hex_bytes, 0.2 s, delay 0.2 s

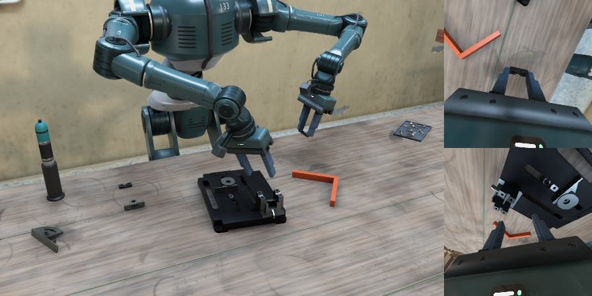R 94 538 930, 36 92 12, -80 24 54, 57. L 257 544 1192, -26 96 -7, -49 -7 87, 36. Base. Camera 655, 0 45 89, 100 0 0

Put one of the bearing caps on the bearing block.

7A78D07578636B1AD48F5A5980484380CAA2887C77800800800
